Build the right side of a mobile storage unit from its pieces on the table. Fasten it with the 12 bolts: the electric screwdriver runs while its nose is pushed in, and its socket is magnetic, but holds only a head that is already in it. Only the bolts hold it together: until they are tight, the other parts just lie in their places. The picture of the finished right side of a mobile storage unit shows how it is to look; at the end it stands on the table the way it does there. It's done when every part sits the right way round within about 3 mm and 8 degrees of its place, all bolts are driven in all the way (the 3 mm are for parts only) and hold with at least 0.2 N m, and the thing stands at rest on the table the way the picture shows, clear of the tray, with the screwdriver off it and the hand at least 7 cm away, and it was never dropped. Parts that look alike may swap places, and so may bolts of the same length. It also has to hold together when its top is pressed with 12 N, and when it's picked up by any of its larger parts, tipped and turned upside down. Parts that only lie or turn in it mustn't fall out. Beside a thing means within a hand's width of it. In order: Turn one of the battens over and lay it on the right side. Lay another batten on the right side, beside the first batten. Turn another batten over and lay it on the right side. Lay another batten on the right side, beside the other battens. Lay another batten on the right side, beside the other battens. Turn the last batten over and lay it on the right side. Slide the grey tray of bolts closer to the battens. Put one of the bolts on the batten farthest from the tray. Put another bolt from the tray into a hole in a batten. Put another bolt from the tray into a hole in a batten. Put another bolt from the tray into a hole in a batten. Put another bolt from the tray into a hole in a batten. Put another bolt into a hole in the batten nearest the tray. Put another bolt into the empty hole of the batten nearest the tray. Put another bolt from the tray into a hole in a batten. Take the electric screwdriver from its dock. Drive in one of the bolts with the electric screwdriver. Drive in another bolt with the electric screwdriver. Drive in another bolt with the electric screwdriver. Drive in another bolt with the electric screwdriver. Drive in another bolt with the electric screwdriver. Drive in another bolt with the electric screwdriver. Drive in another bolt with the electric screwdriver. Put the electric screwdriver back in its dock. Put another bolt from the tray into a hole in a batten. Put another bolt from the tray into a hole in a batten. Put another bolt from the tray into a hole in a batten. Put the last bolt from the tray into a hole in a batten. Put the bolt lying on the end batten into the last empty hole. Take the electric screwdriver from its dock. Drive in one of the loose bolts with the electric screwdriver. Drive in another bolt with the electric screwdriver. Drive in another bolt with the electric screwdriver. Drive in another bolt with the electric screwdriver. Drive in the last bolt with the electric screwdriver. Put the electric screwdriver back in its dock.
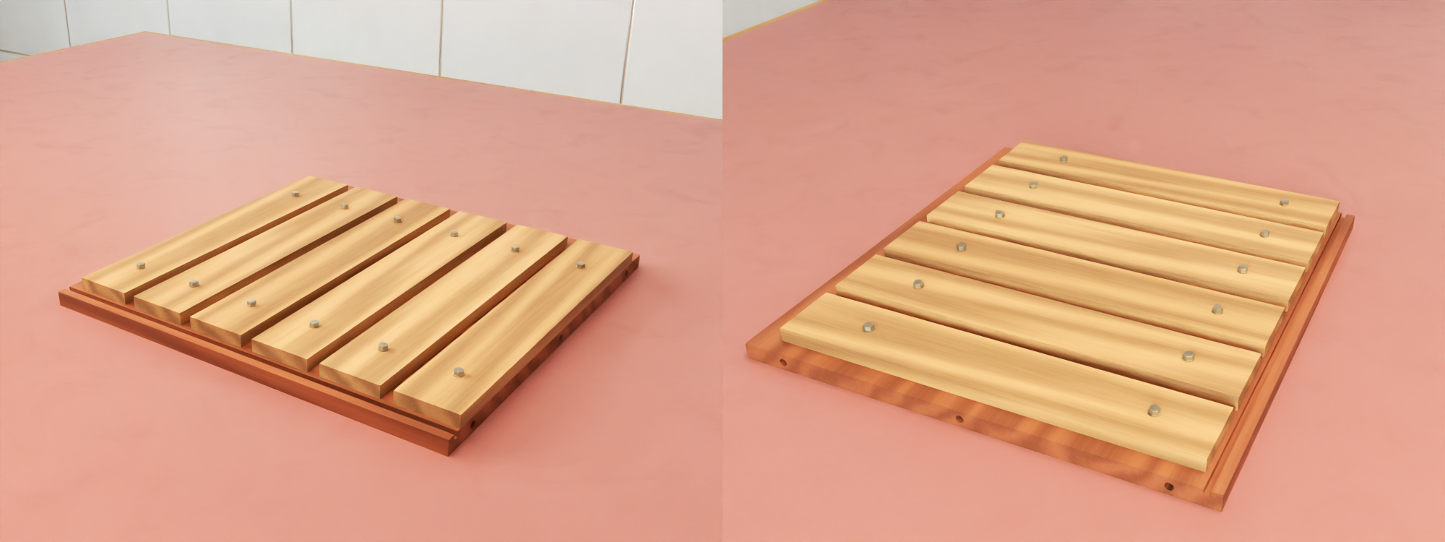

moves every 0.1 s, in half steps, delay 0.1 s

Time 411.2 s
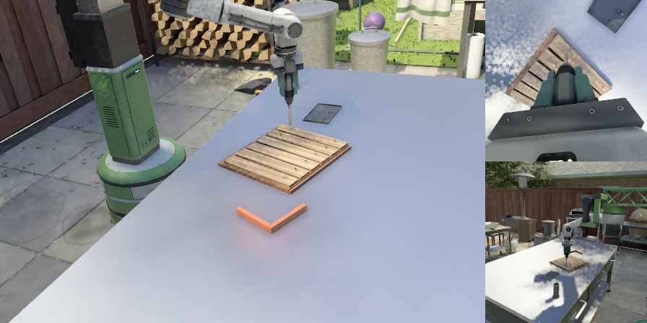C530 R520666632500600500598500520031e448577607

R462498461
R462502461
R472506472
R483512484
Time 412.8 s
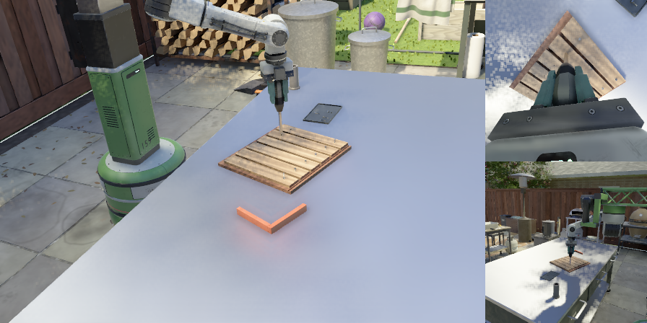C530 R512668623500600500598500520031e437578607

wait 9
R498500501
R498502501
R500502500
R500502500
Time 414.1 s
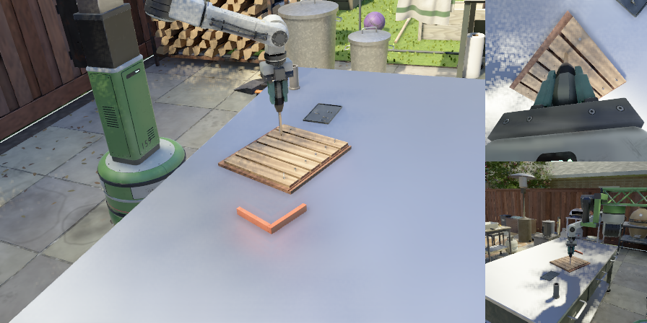C530 R511668623500600500598500520031e437578607

hold
hold
R500504500
R500506500
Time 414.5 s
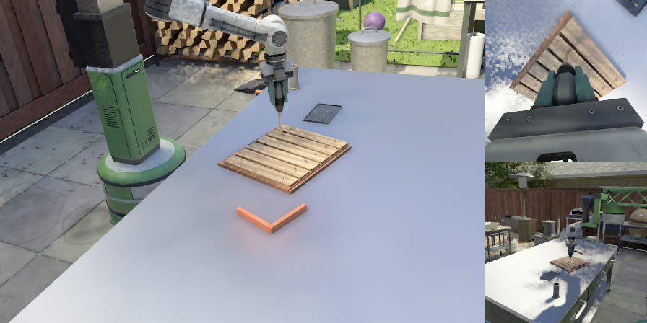C530 R512668623500600500598500520031e437578607

R500508500
R500510500
R500512500
R500512500
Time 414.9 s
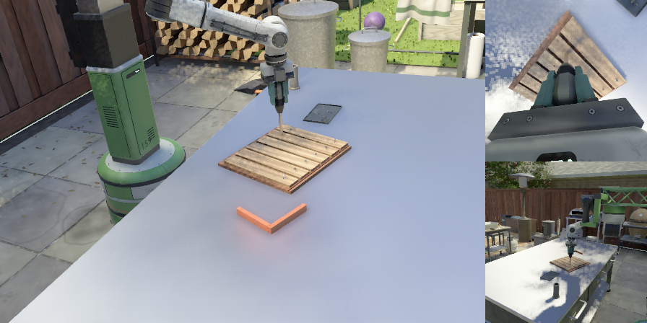C530 R512669623500600500598500520031e437579607

R500510500
hold
hold
R498508501
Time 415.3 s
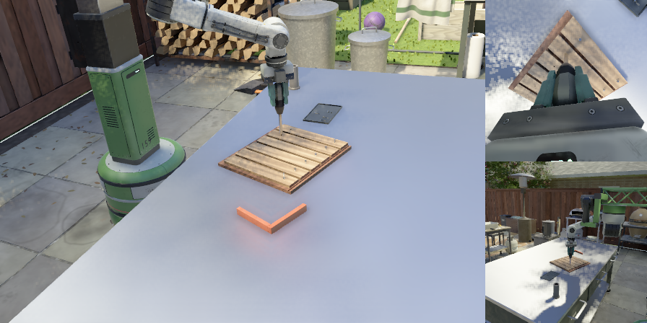C530 R512670623500600500598500520031e438579607

hold
hold
R500508500
hold
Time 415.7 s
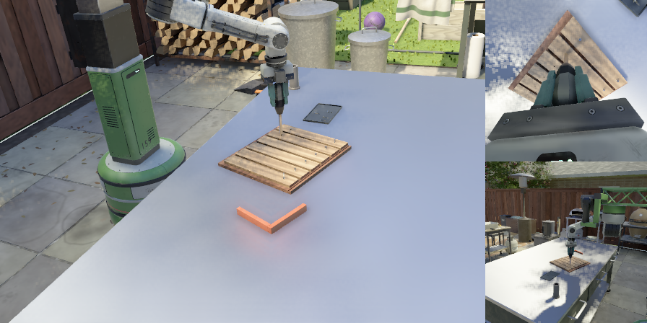C530 R512670623500600499598500520031e438579607

hold
hold
R500508500
hold
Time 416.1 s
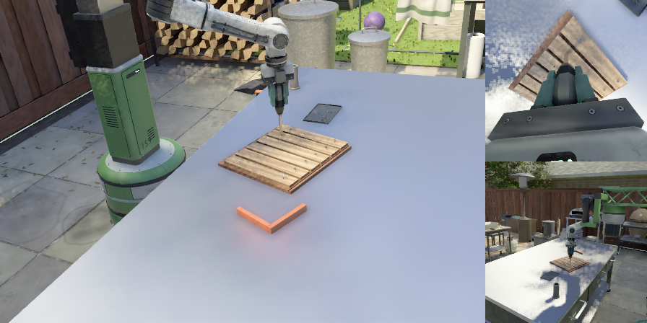C530 R512670623500600499598500520031e438579607

hold
hold
hold
R500508500
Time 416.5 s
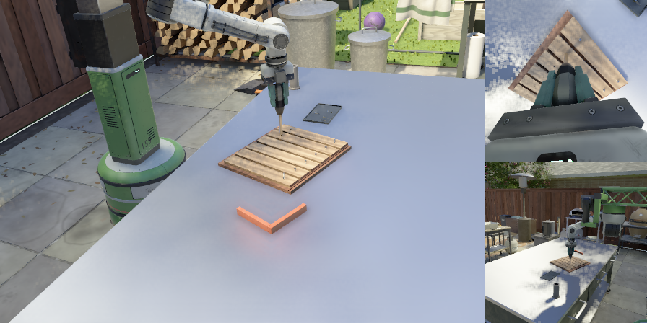C530 R512670623500600500598501520031e438579607

hold
R498508501
hold
hold
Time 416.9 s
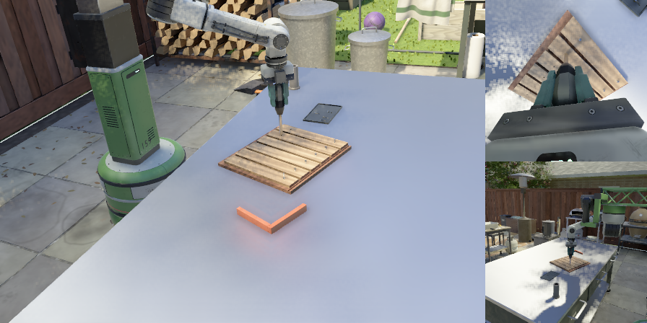C530 R512670623500600499598501520031e438579607

R500508500
hold
hold
hold
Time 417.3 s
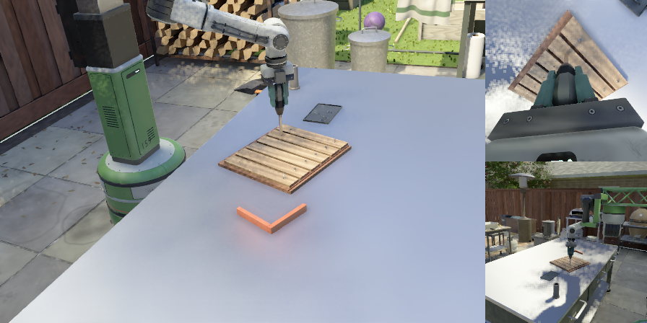C530 R512671623500600499598500520031e438579607

hold
hold
R498508501
hold
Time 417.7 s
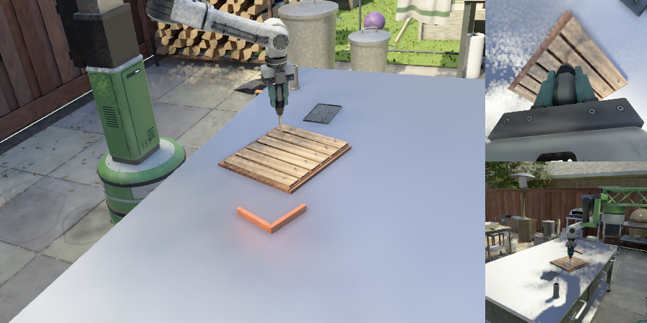C530 R512671623500600499598500520031e438579607

hold
R500508500
hold
hold
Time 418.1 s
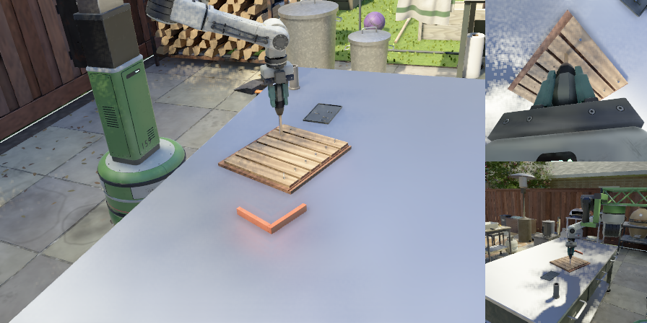C530 R512671623500600499598500520031e438580607

hold
R498508501
hold
hold
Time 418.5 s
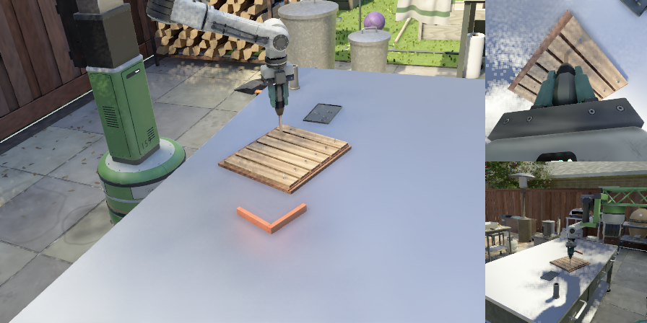C530 R512671623500600499598500520031e438580607

R500508500
hold
hold
hold
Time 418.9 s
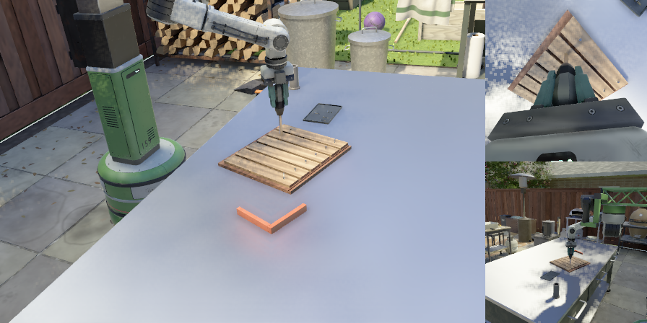C530 R512671623500600499598500520031e438580607

R500508500
hold
hold
R498508501
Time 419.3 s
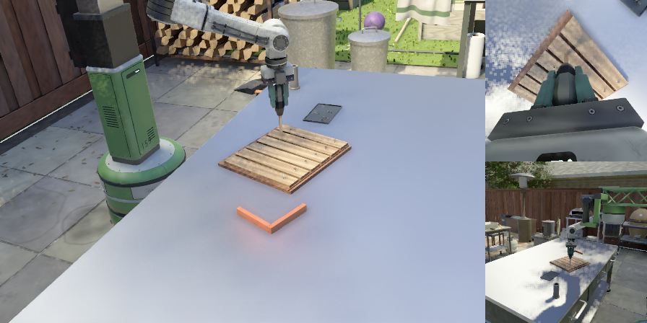C530 R512671623500600500598501520031e438580607

hold
hold
R500508500
hold
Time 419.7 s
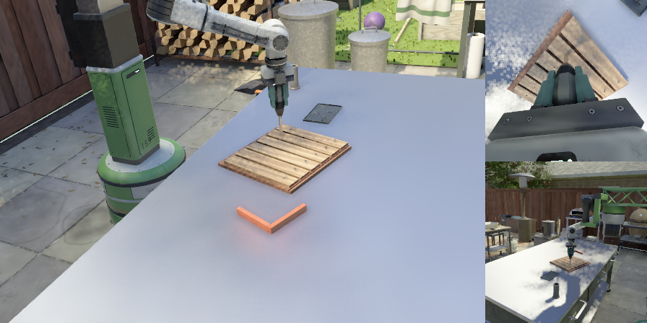C530 R512671623500600499598500520031e438580607

hold
hold
hold
hold
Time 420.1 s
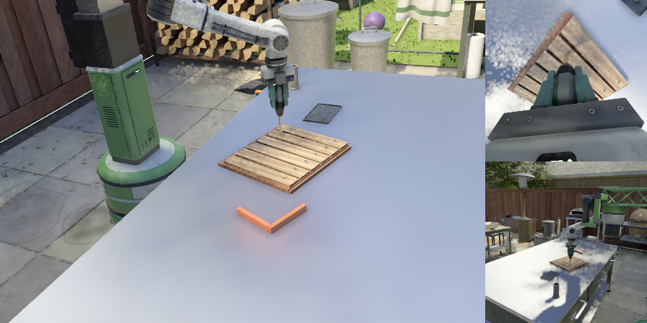C530 R512671623500600500598500520031e438580607

hold
hold
hold
R500504500
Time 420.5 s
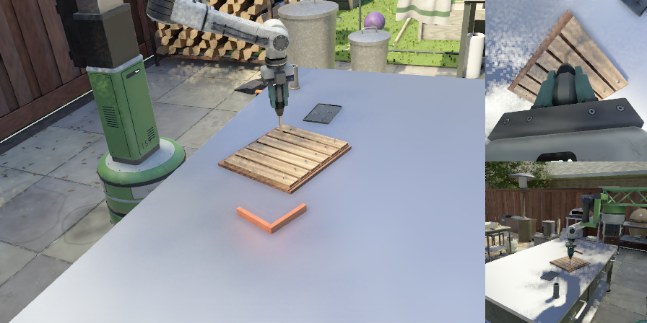C530 R512671623500600499598500520031e438580607

R500486500
R498470501
R498468501
R499472494
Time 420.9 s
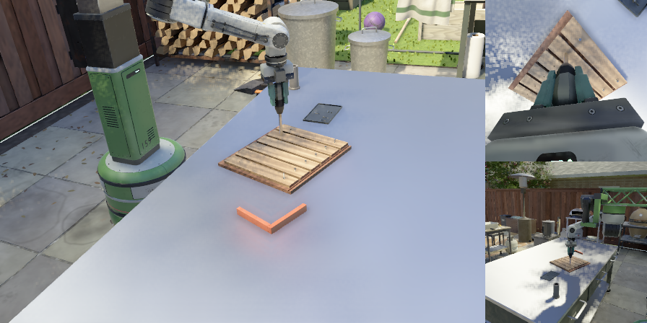C530 R512669623500600500598500520031e437578607

R500484469
R499494440
R495498415
R492500401
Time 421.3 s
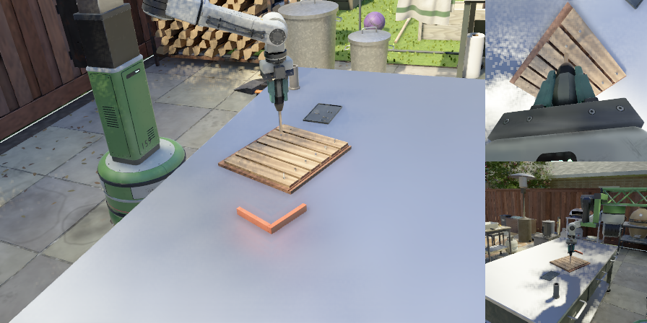C530 R511665617500600500598500520031e435577607

R494500395
R497498396
R496496394
R496496394
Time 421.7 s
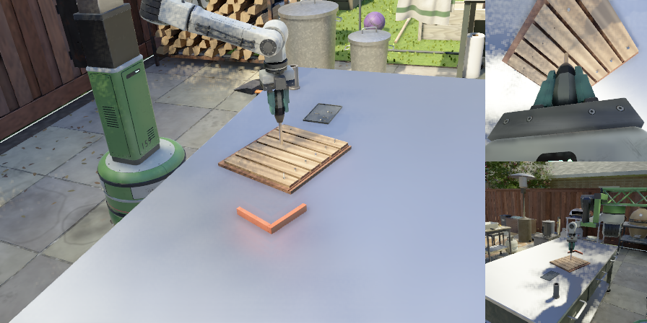C530 R510665596500600500598500520031e433580607

R497498396
R498498398
R498498403
R497498410
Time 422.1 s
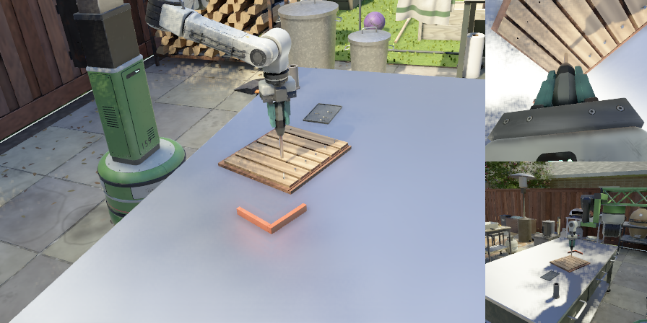C530 R509665574500600500598500520031e437585606

R498500425
R500502442
R500508464
R500512482
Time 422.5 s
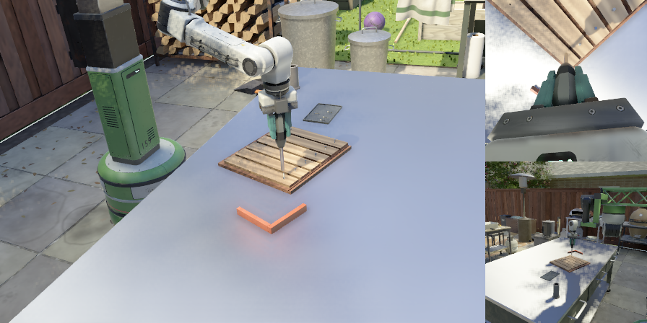C530 R509666558500600500598500520031e444590606

hold
R502502499
hold
hold
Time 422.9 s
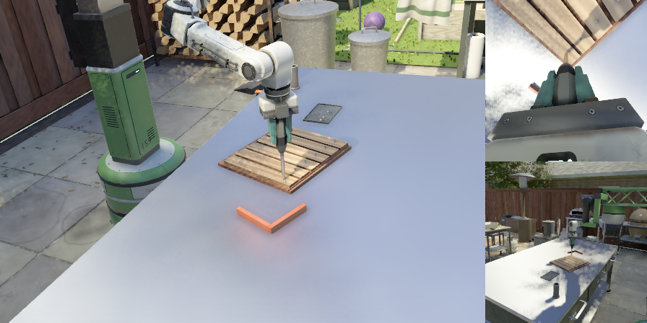C530 R509668555500600500598500520031e446591606

hold
hold
hold
hold
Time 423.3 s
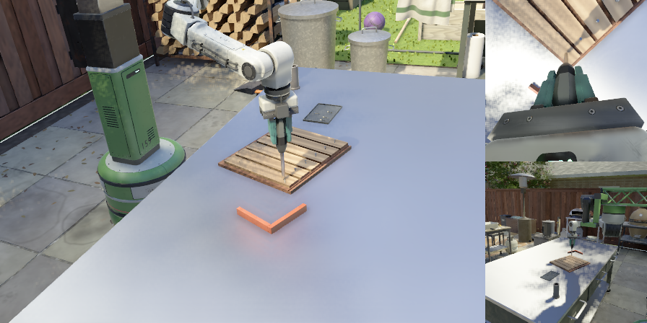C530 R509668555500600500598500520031e446591606

hold
hold
hold
hold
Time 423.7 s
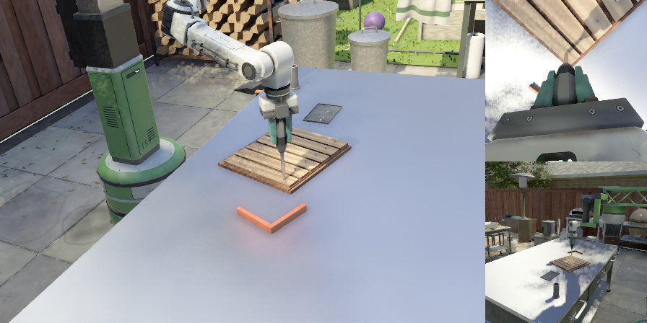C530 R509668555500600500598500520031e446591606

hold
hold
hold
hold
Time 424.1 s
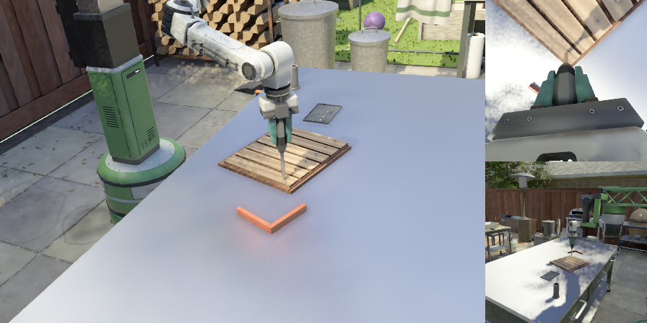C530 R509668555500600500598500520031e446591606

R501500502
R501502502
R501502502
R500502500
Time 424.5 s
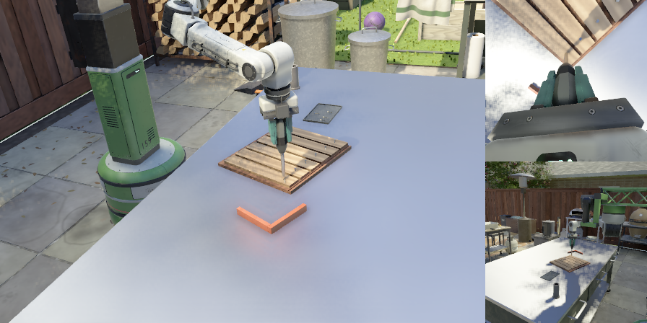C530 R509668555500600500598500520031e446592606

hold
R500500500
R500500500
R500502500
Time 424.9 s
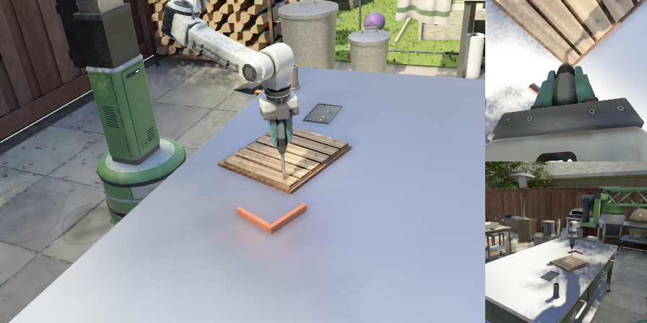C530 R509669555500600500598500520031e446592606

R500504500
R498506501
R499506503
R501506502
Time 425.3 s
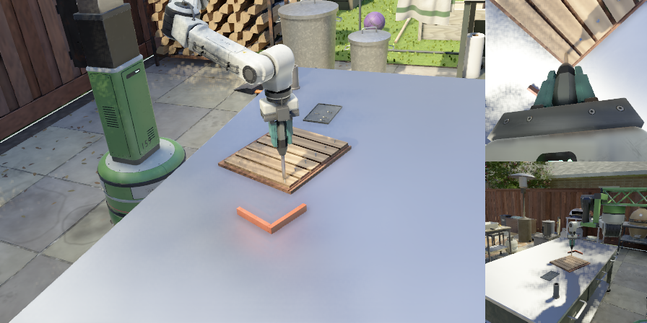C530 R509670555500600500598500520031e446593606

R500502500
hold
R498502501
hold
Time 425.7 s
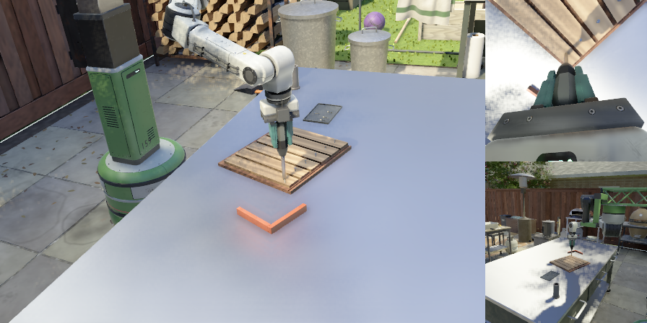C530 R509671555500600500598500520031e446593606

hold
hold
R500504500
hold
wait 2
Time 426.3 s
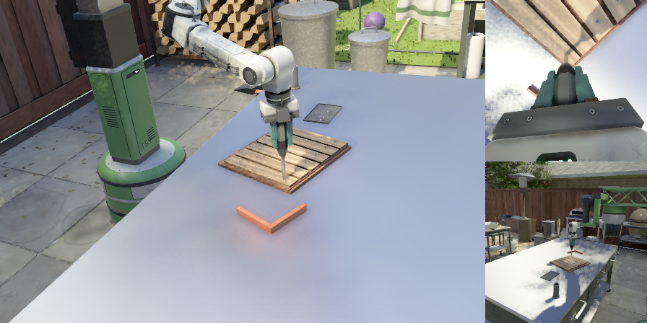C530 R509671555500600500598500520031e447593606

hold
R498504501
hold
hold
R500504500500500500500
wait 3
R498504501
hold
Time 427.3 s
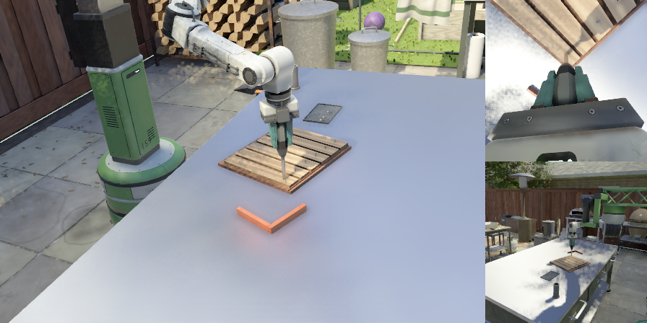C530 R509671555500600500598500520031e446593606

hold
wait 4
R500506500
hold
hold
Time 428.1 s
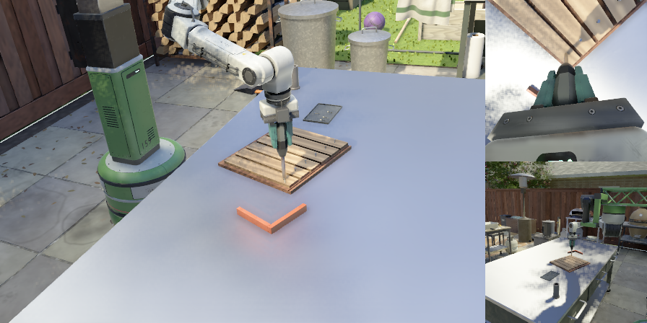C530 R509671555500600500598500520031e446593606

hold
hold
R498506501
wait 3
R500506500
hold
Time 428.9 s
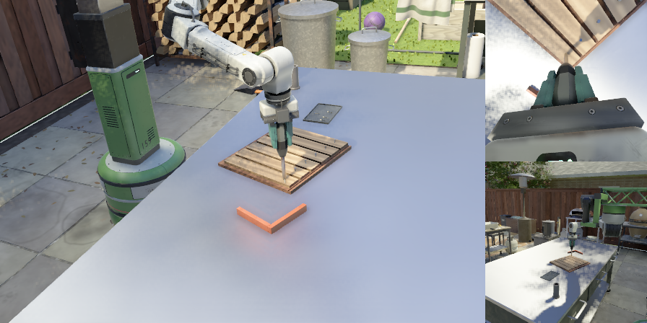C530 R509671555500600499598500520031e446593606

hold
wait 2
R498508501
hold
hold
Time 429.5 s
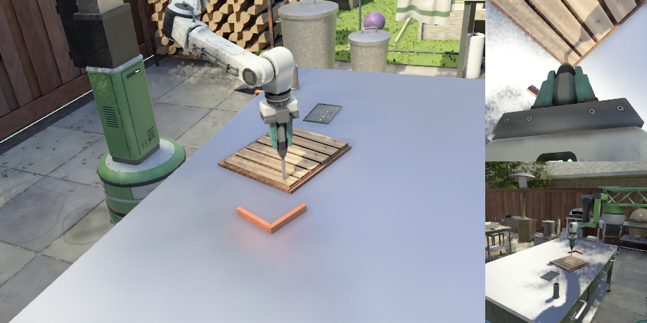C530 R509671555500600500598500520031e446594606

hold
hold
hold
hold
R500508500
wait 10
R498508501
hold
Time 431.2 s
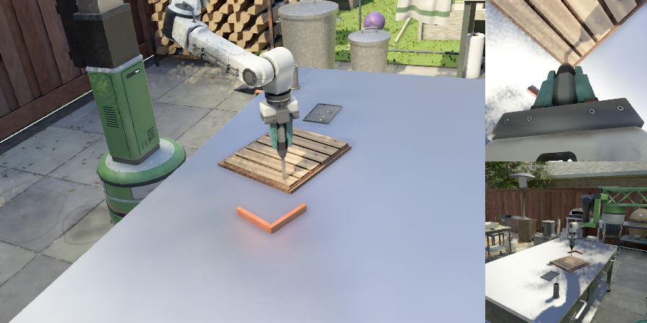C530 R509672555500600500598500520031e447594606

R498510501
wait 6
R500508500
hold
hold
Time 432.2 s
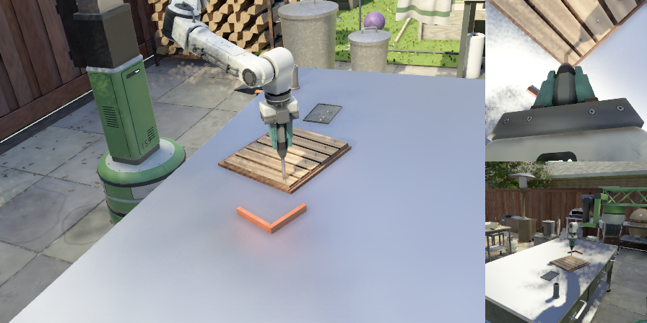C530 R509672555500600500598500520031e446594606

hold
hold
hold
hold
hold
hold
hold
hold
R498510501
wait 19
R500508500
hold
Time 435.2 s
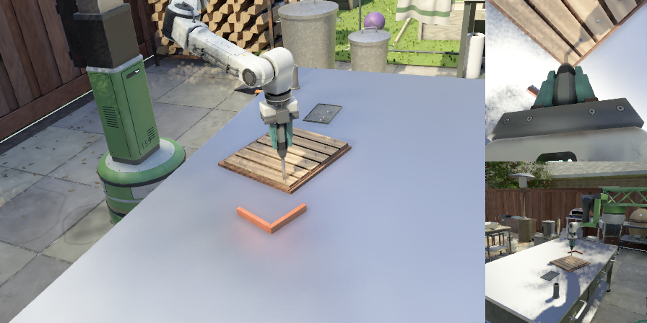C530 R509672555500600500598500520031e446594606

hold
hold
hold
hold
hold
R498510501
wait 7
R500506500
R498494501
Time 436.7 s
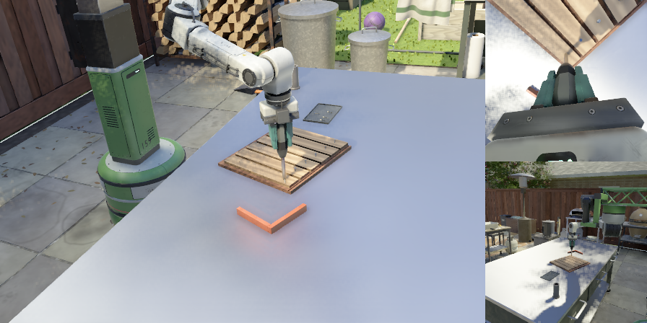C530 R509672555500600500598500520031e446594606

R498484501
R498480501
R500478500
R500484500
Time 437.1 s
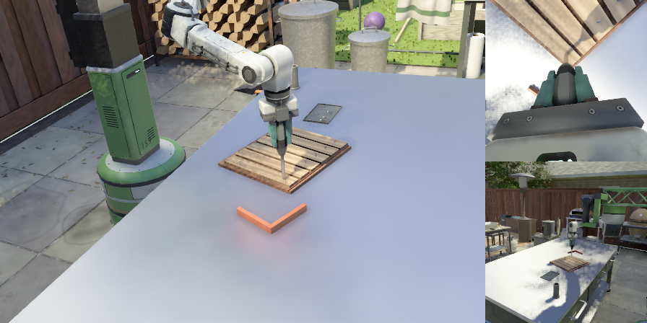C530 R509669555500600499598500520031e446592606

hold
hold
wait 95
R500494500
R500482500
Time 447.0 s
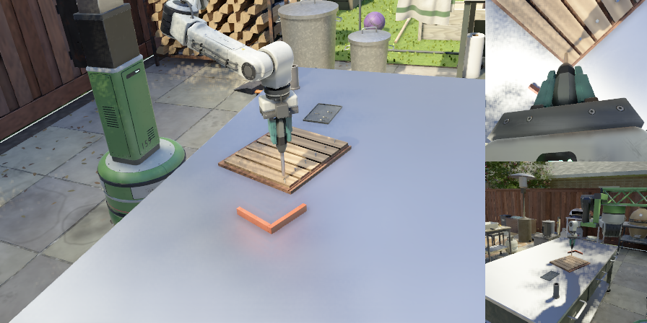C530 R509668555500600500598500520031e446591606

R500470500
R500466500
R501472502
R501484502
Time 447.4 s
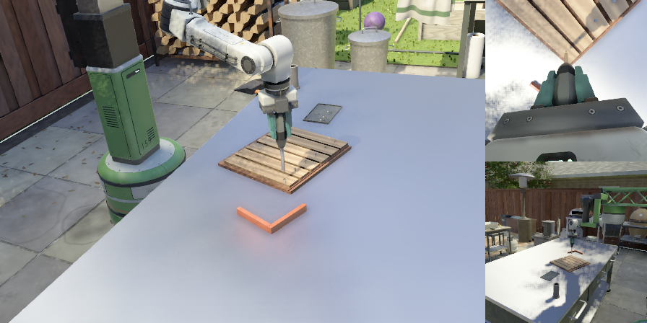C530 R509663555500600499598500520031e445589606

R500492500
hold
hold
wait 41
R504498504
